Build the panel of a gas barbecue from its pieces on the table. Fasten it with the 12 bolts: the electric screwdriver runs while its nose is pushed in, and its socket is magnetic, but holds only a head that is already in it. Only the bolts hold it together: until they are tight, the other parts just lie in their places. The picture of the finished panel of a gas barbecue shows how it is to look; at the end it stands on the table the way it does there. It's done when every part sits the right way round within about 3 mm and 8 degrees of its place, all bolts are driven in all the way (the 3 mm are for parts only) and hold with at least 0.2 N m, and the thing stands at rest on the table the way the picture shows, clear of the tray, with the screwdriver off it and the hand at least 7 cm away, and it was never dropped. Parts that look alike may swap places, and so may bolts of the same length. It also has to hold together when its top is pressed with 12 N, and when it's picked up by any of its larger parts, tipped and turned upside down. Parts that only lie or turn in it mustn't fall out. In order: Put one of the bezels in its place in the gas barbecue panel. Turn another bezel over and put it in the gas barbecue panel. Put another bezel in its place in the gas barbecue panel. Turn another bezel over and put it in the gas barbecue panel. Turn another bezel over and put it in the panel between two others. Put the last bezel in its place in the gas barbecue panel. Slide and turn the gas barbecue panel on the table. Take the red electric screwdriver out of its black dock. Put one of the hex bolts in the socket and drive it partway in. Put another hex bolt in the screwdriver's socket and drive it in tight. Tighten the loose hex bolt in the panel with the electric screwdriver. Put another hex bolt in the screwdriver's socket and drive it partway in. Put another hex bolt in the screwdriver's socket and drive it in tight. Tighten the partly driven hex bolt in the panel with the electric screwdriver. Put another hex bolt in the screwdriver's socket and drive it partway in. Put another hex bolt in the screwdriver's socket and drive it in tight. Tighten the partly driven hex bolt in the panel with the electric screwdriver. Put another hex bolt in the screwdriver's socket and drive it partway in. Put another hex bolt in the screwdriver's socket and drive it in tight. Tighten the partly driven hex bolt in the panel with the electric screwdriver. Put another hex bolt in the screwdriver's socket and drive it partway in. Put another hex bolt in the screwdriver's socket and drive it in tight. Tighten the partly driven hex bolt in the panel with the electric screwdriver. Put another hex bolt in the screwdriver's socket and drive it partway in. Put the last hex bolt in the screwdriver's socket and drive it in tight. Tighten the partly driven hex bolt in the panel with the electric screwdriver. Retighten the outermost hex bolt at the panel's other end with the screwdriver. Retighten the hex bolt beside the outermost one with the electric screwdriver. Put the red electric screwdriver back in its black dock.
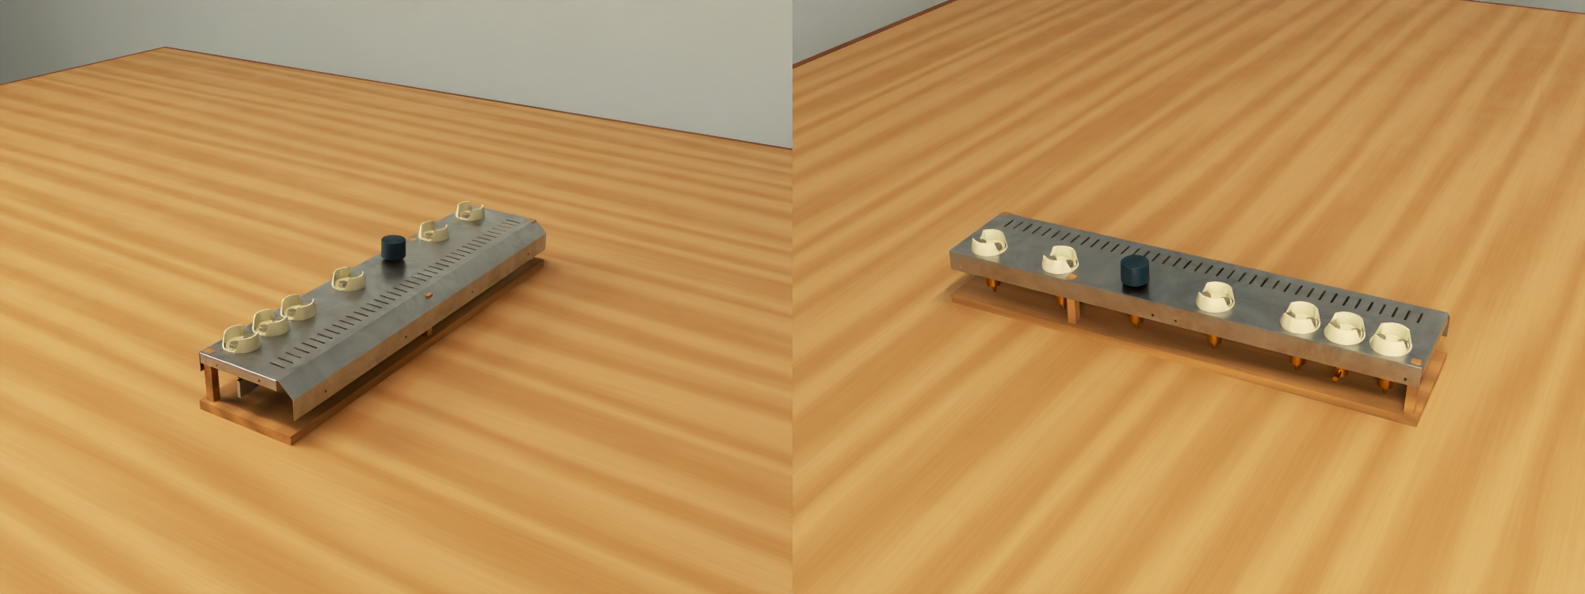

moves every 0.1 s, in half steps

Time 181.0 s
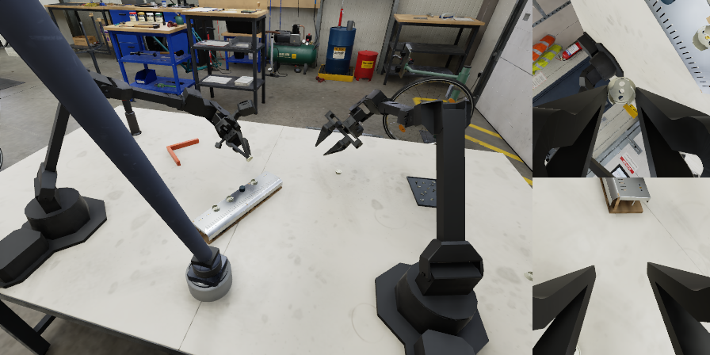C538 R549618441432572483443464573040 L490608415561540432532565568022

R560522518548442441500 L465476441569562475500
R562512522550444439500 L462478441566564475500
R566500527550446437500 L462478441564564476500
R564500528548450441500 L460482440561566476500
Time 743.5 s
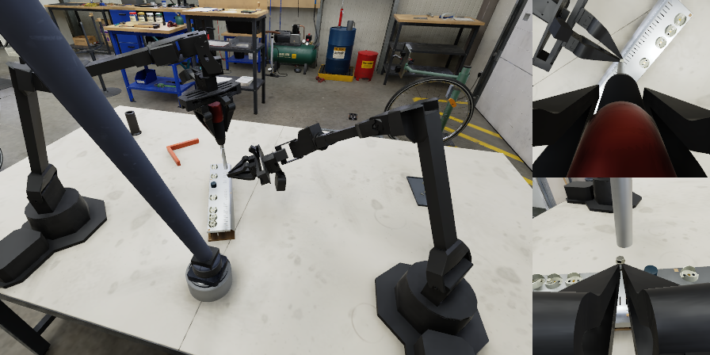C538 R475616406407534489489502599002 L472583404511599497421506438034

R492474506 L498474501507538493500
R490470507 L497472500510554490500
R490464507 L497472500510560490500
R489454505506498505500 L497472500509552491500
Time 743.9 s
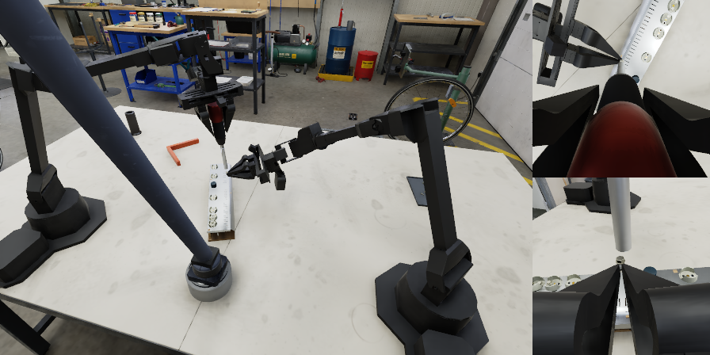C538 R475616407407534489489503599002 L472583405511599497410508457034

R491444504509498506500 L496472498509542491500
R491438504510498507500 L496472498506526491500
R493438500 L496472498504514492500
R493440500 L496472498504510492500
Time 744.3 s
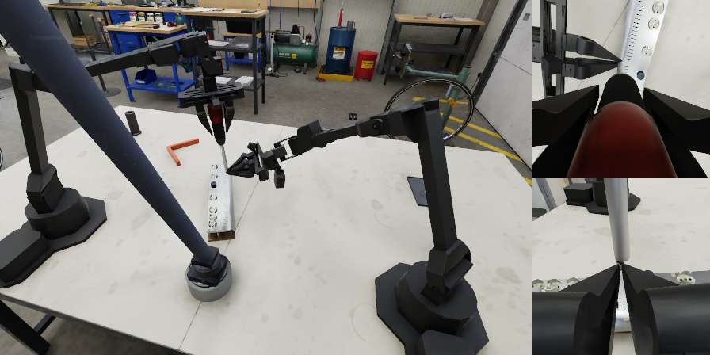C538 R475614407407534489489503599002 L472583405511599497403510479034

L495470496504514492500
L495470496504518492500
L496470495503518490500
R494444502509500509500 L498470494501502492500
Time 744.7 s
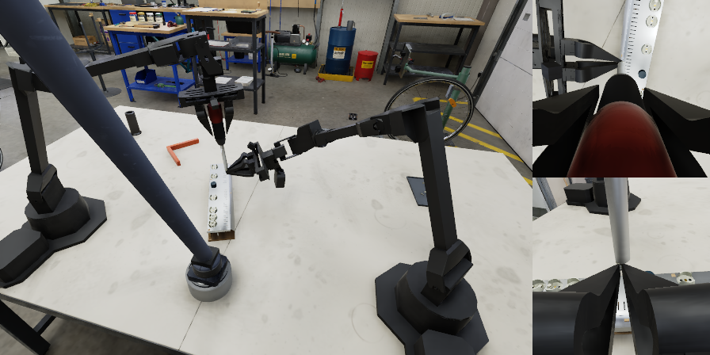C538 R475614407407535489489503599002 L472583405511599497401510487034

R494444505 L499472496499486491500
L500472500499472491500
L498472501500468493500
R495444504 L497472502
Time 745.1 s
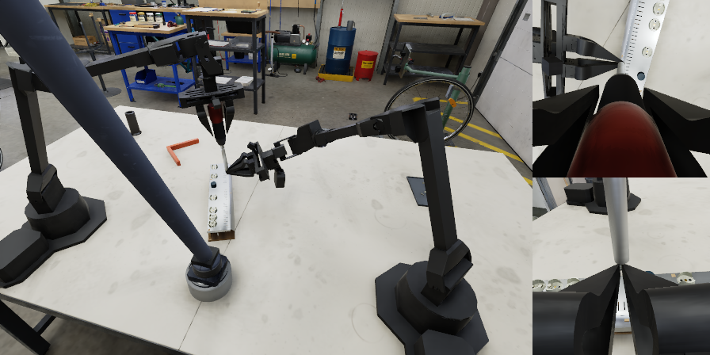C538 R475614407407535489489503599002 L472583405511599497403510476034

L494472502504494495500
L493472500504514495500
L493472497503528493500
L496472498504534492500
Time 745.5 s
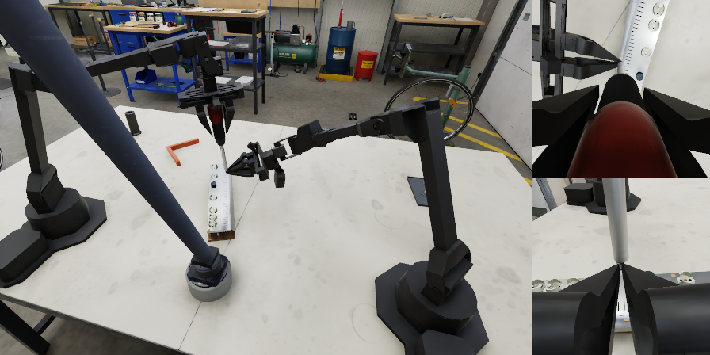C538 R475614407407535489489503599002 L472583404510599497403509479034

L500472497505532489500
R494444505 L503472500503512490500
L502472503502490489500
R495448504507500510500 L501472504501472492500
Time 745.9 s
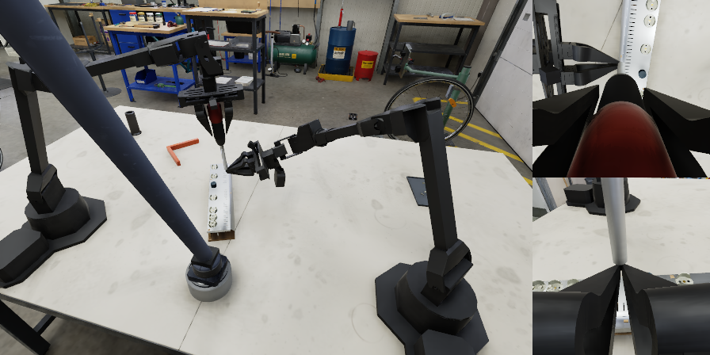C538 R475613407407534489489503599001 L472583404510599497401510489034

L499474506500464493500
L496474501501484494500
R492446499507500510500 L492474499504508495500
L494476499505530494500
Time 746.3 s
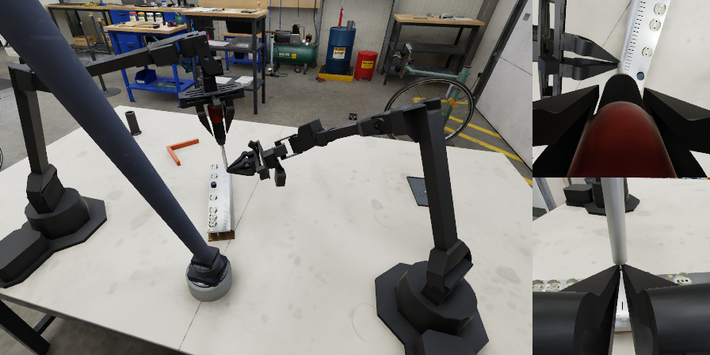C538 R475613407407534489489502599002 L472583405511599498403510477034

R490444500 L496476498505538494500
R492442499 L496478498505534494500
R490440500508500511500 L496480498
R490438500 L497480500501498494500
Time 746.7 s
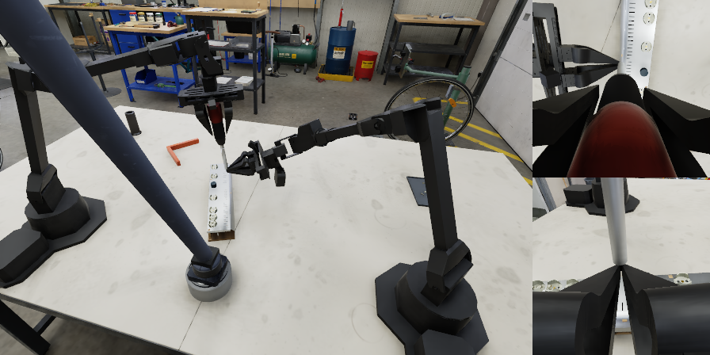C538 R475613407407534489489502599001 L472583405511599498401511496034

L497480500498474494500
L497480500495452496500
L497480500494440495500
hold
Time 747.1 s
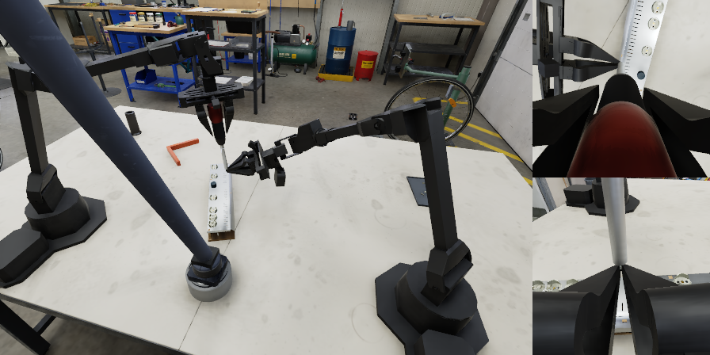C538 R475613407407534489489502599002 L472583404511599498404510475034

L497480500499484496500
L497480500501502494500
R493440500
R493446500507500510500 L497476500
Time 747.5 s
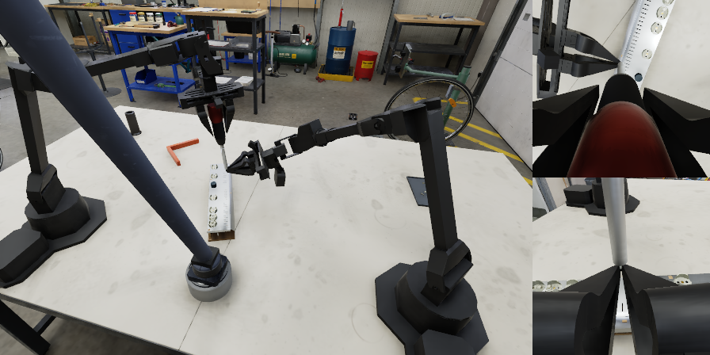C538 R475613407407534489489502599002 L472583404511599498406509468034

R494452499506500508500 L496474498501500492500
L496472498
R494454499
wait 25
R496454501506500508514
R496454501506500508508
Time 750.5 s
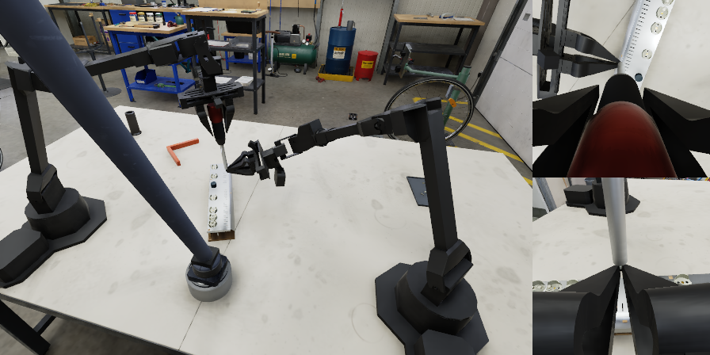C538 R475613407407534489489502599004 L472583404511599497405510469034

hold
R496456501
hold
hold
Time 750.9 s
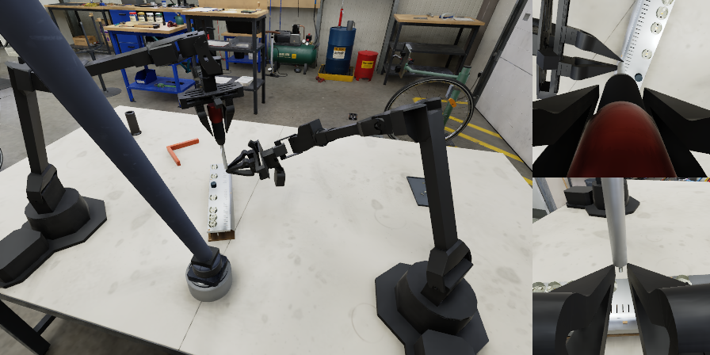C538 R475613407406534489489502599009 L472583404511599497405510469034

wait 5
R496466501506500505500
R496482498502500503500 L497470500
R497494500500500503500 L499470498
R498500501500502503500 L500474500501500494500
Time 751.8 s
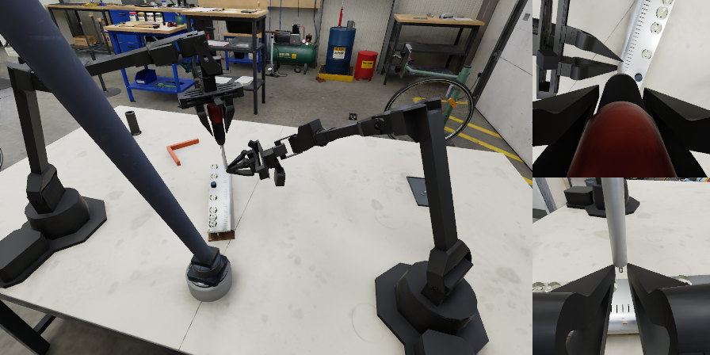C538 R475613407406534489489502599009 L472583404511599497405510469034

R499506498500502500500 L499470496
R496512495500500497500 L496458491503502490500
R492508489505500489500 L493458483503506490500
R483496480509498481500 L489468468503510490500
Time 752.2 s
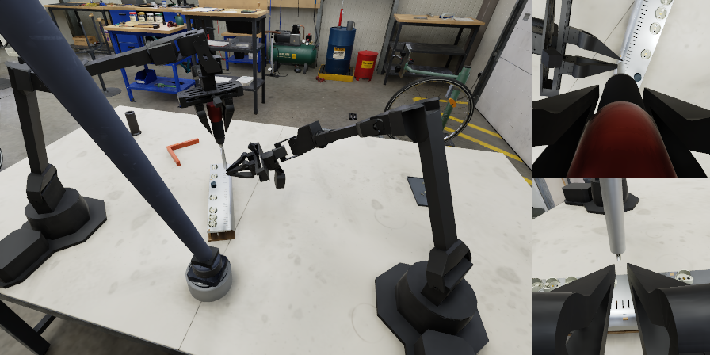C538 R475615407407535490490502599009 L472582404511599497405509469034

R476490470511498470500 L484480450503514493500
R473490463515498462500 L481496430502518496500
R472496464516498461500 L480510414500522497500
R475518469515498459500 L477520406500526497500
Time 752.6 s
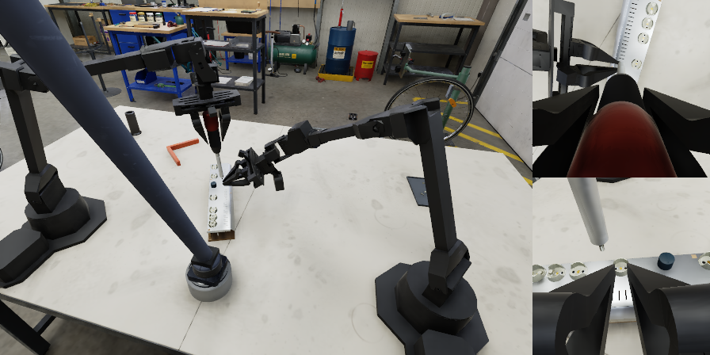C538 R472621401417555489490505599009 L470586395508600497403507477034

R481532477512498465500 L477524410500524497500
R485532489510498476500 L481524425500522497500
R489530498508498487500 L486520443501516494500
R492522503 L490514463500510493500
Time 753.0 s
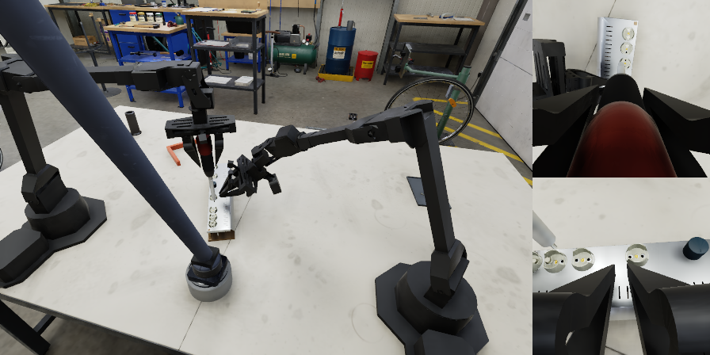C538 R470628397427568490490504599009 L467593383505600496401504488034

R495512506 L494506477501506492500
R497506502503500500500 L496496488
R499506498 L498488494
hold
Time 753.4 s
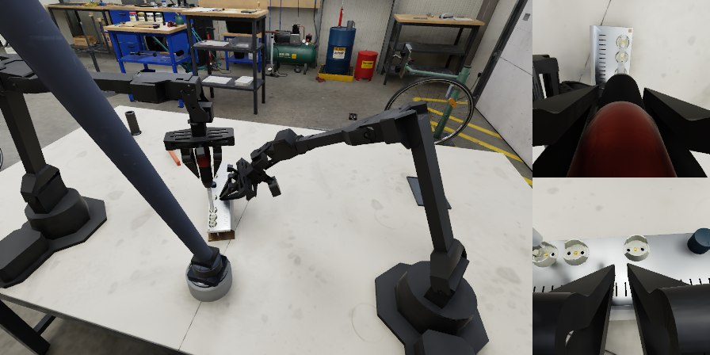C538 R470632397429569491489502599010 L466599380504600496400503492034

hold
hold
hold
hold
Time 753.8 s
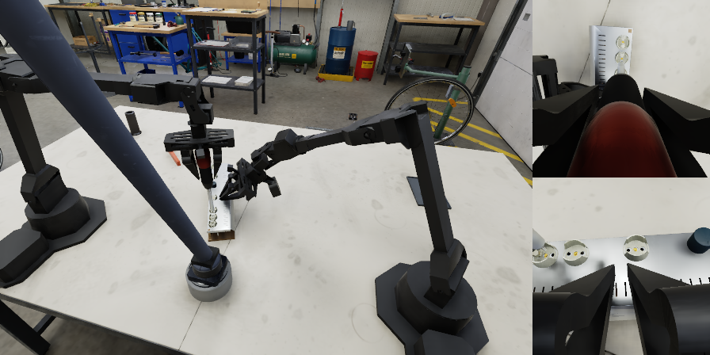C538 R470632397428569491490503599010 L466600379504600496400503492034

hold
hold
hold
hold
hold
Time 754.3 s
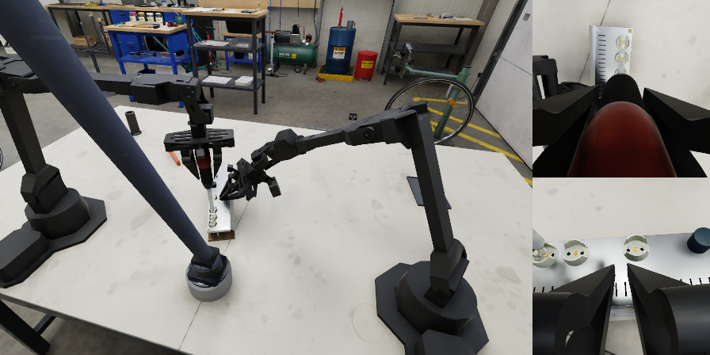C538 R470632397428569491490503599010 L466600379504600496400503492034

hold
hold
hold
hold
hold
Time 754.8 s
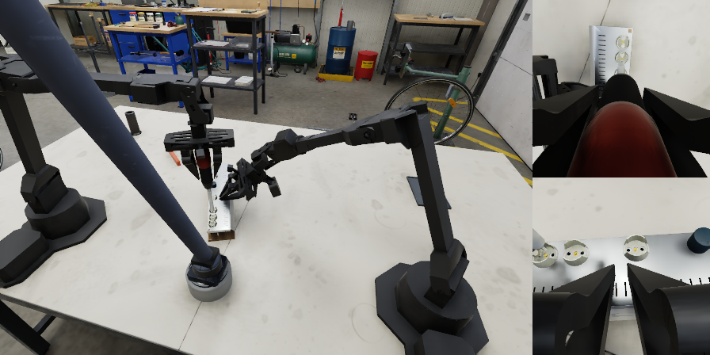C538 R470632397428569491490503599010 L466600379504600496400503492034

hold
hold
hold
hold
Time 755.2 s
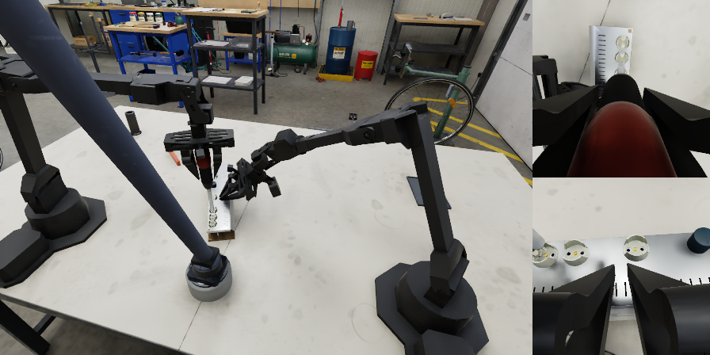C538 R470632397428569491490503599010 L466600379504600496400503492034

hold
hold
hold
hold
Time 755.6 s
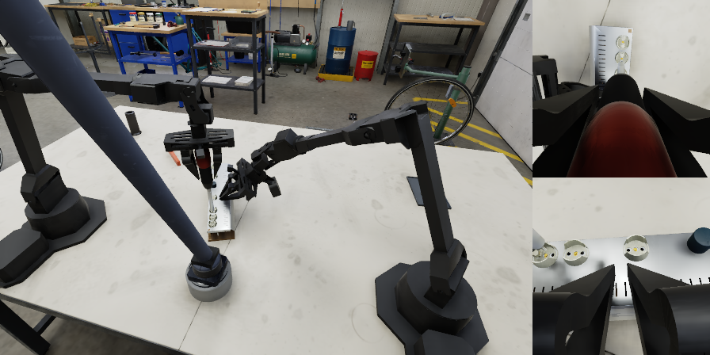C538 R470632397428569491490503599010 L466600379504600496400503492034

hold
hold
hold
hold
hold
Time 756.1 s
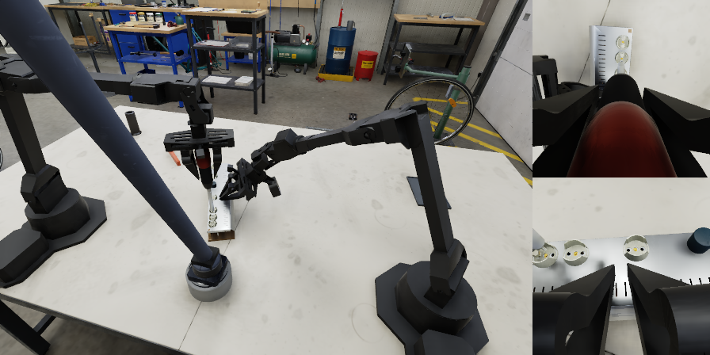C538 R470632397428569491490503599010 L466600379504600496400503492034

hold
L500478497
L500488497500502493500
L500490497501502494500
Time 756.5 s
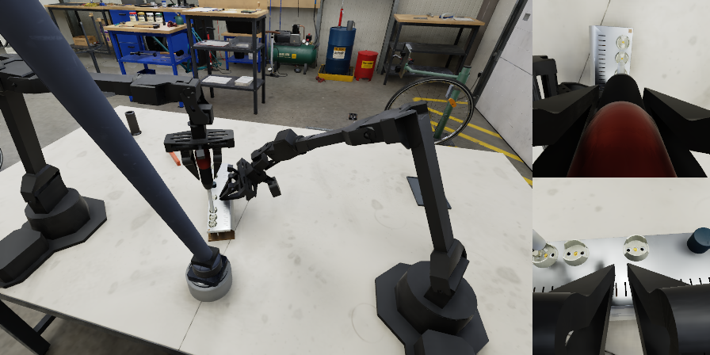C538 R470632397428569491490503599010 L466600379504600496400504492034

L500488497
hold
hold
hold
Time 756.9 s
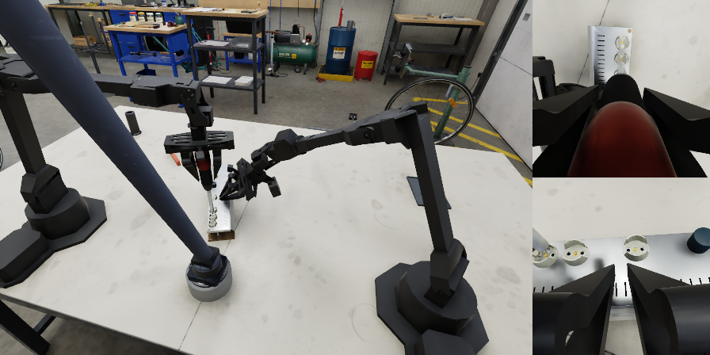C538 R470632397428569491490503599010 L466601379504600496400503492034

hold
hold
hold
hold
hold
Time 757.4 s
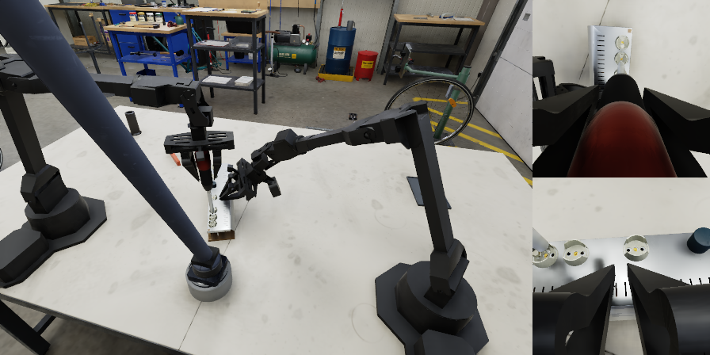C538 R470632397428569491490503599010 L466601379504600496400503492034

hold
hold
hold
hold
hold
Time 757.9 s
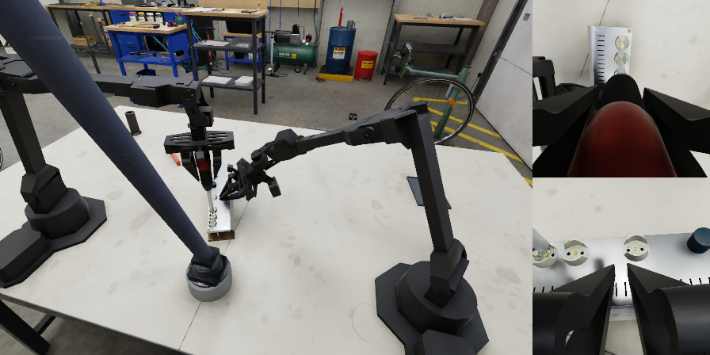C538 R470632397428569491490503599010 L466601379504600496400503492034

hold
hold
hold
hold
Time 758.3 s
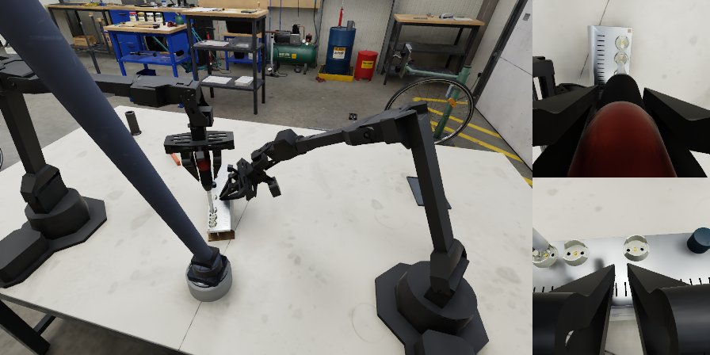C538 R470632397428569491490503599010 L466601379504600496400503492034

hold
hold
hold
hold
hold
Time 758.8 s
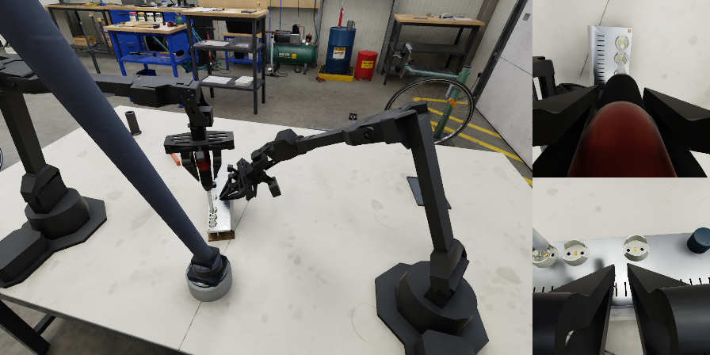C538 R470632397428569491490503599010 L466601379504600496400503492034

hold
hold
hold
hold
hold
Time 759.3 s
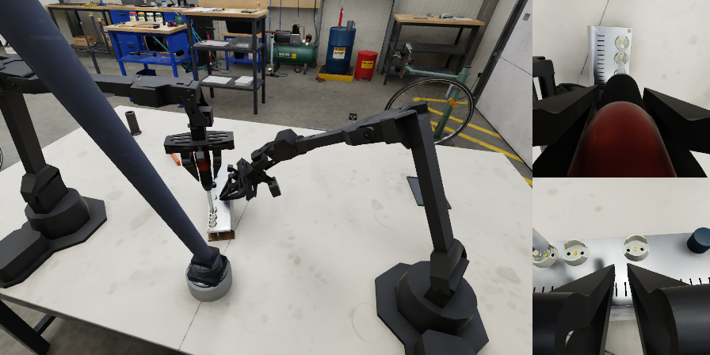C538 R470632397428569491490503599010 L466601379504600496400503492034

L502484496
L502488496
L502490496
hold
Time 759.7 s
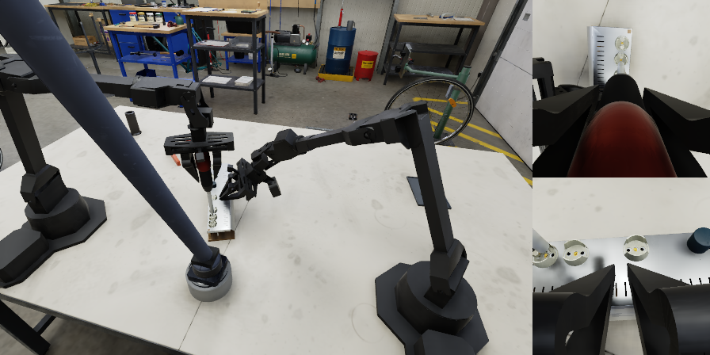C538 R470632397428569491490503599010 L466602379504600496400503493034

hold
hold
hold
hold
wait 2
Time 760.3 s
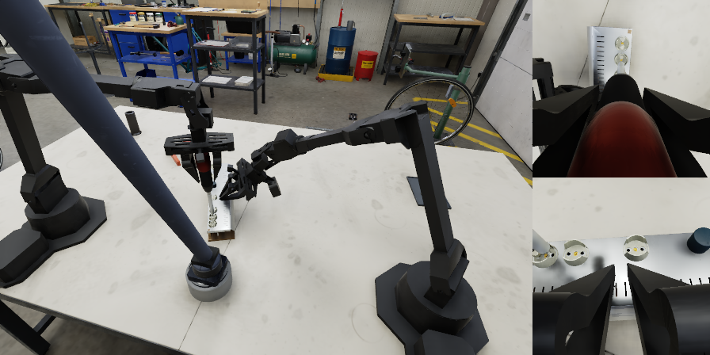C538 R470632397428569491490503599010 L466602379504600496400504493034

hold
hold
hold
hold
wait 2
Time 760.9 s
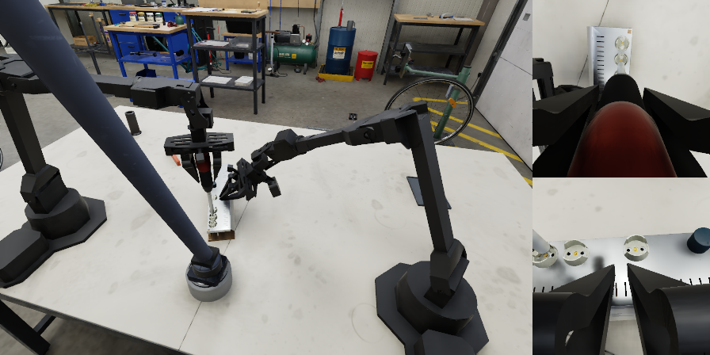C538 R470632397428569491490503599010 L466602379504600496400504493034

hold
hold
hold
hold
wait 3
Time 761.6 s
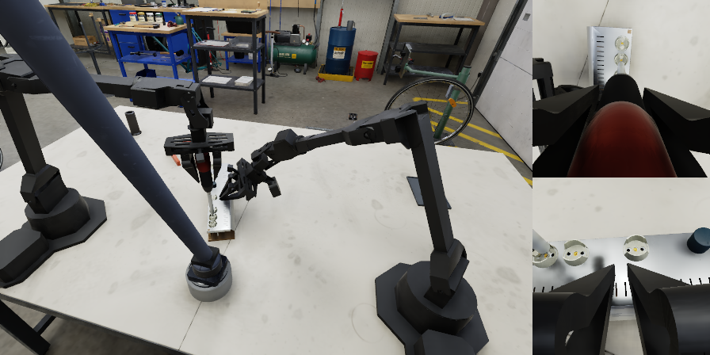C538 R470632397428569491490503599010 L466602379504600496400504493034

hold
hold
hold
hold
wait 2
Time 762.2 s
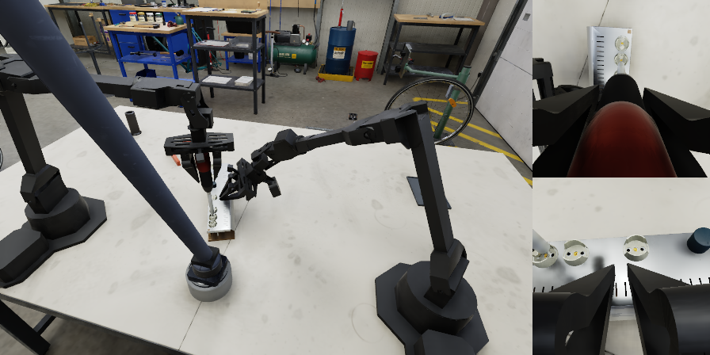C538 R470632397428569491490503599010 L466602379504600496400504493034

hold
hold
L502484499
L502488499
L503492500
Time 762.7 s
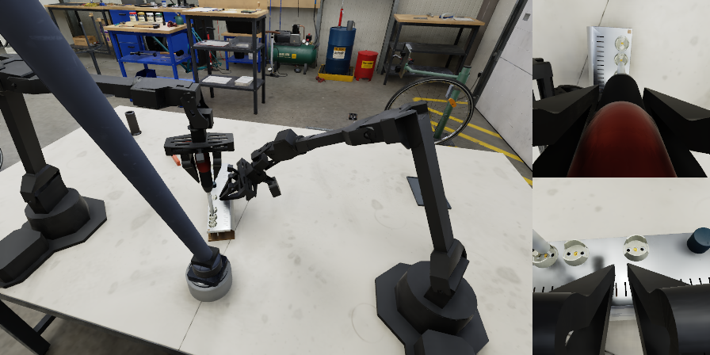C538 R470632397428569491490503599010 L466602379504600496400504493034

L503492500
hold
hold
hold
hold
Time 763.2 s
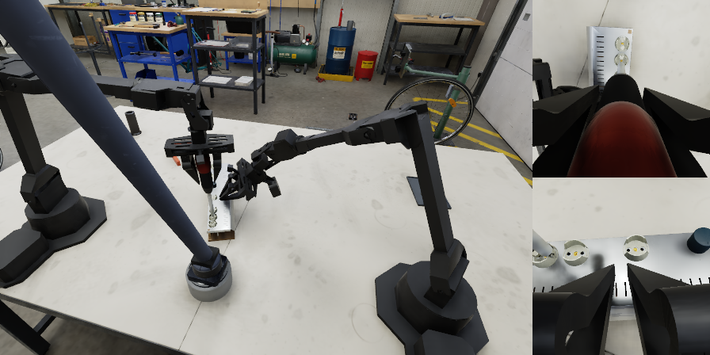C538 R470632397428569491490503599010 L466603379504600496400504492034

hold
hold
hold
hold
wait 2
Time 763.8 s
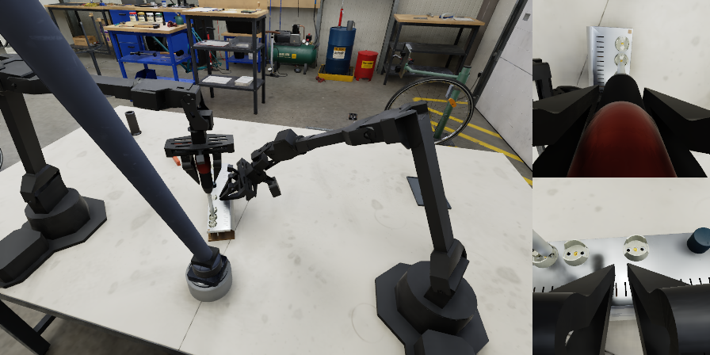C538 R470632397428569491490503599010 L466603379504600496400504492034

hold
hold
hold
hold
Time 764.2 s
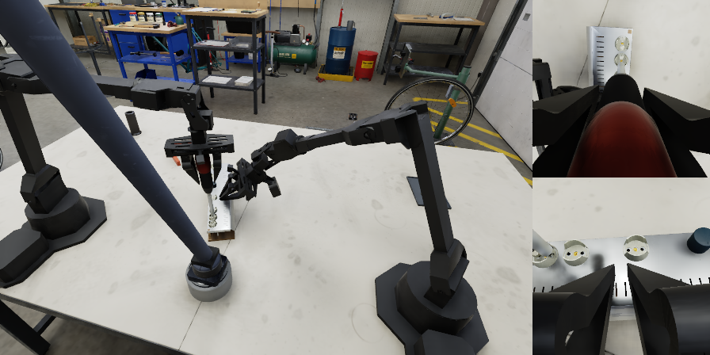C538 R470632397428569491490503599010 L466603379504600496400504492034

hold
hold
hold
hold
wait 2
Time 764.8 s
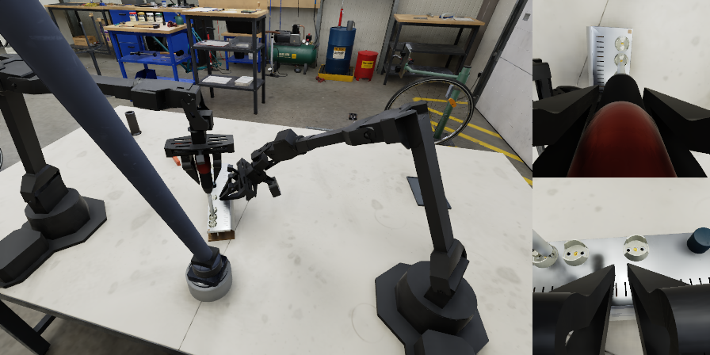C538 R470632397428569491490503599010 L466603379504600496400504492034

hold
hold
hold
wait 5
L501482502
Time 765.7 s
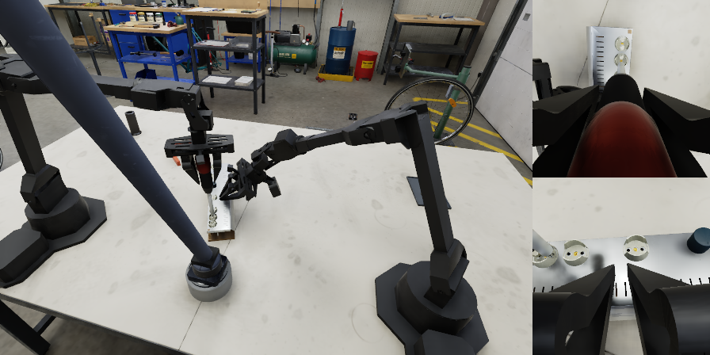C538 R470632397428569491490503599010 L466603379504600496400504492034

L501480504
hold
hold
hold
hold
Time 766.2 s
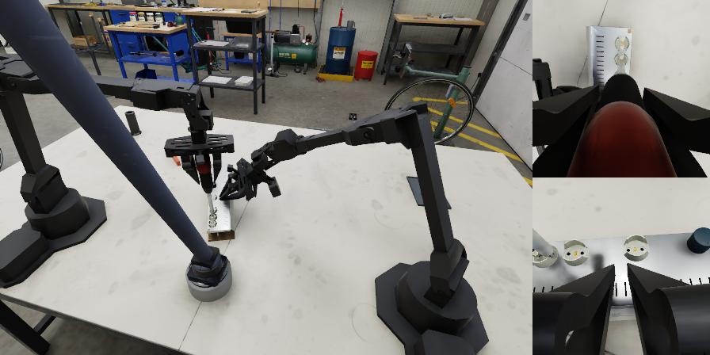C538 R470632397428569491490503599010 L466603379504600496400504493034

hold
hold
hold
hold
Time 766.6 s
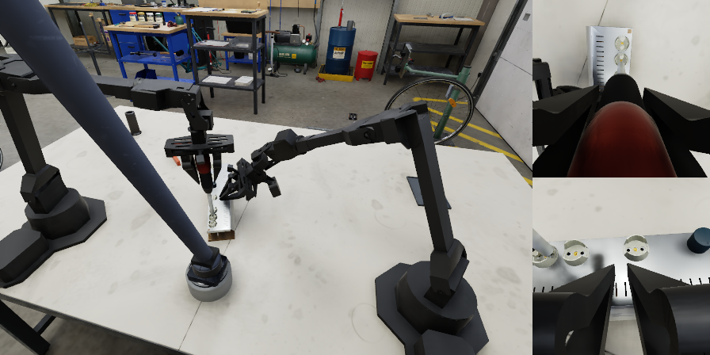C538 R470632397428569491490503599010 L466603379504600496400504493034

hold
hold
hold
hold
hold
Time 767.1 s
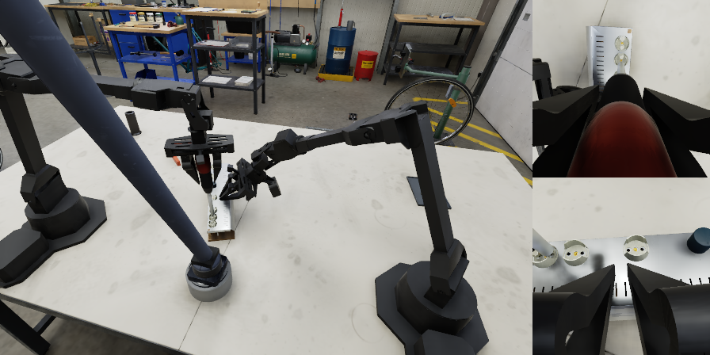C538 R470632397428569491490503599010 L466603379504600496400504493034

hold
hold
hold
hold
hold
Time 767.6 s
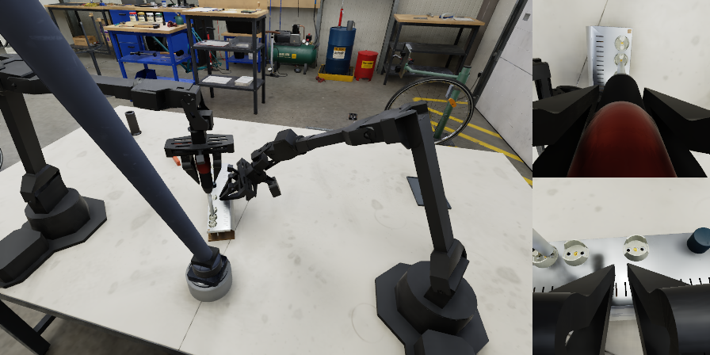C538 R470632397428569491490503599010 L466603379504600496400504493034

hold
hold
hold
hold
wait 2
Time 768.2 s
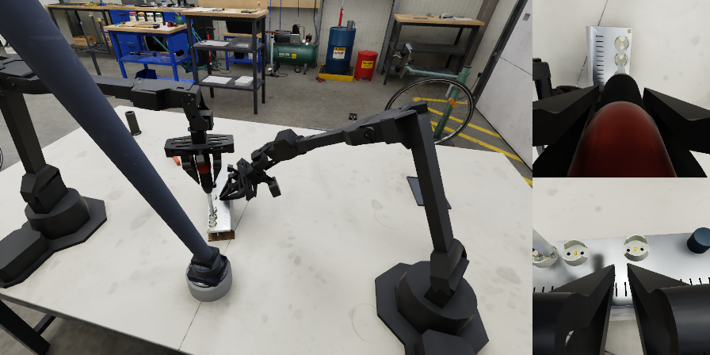C538 R470632397428569491490503599010 L466603379504600496400504493034

hold
hold
hold
hold
hold
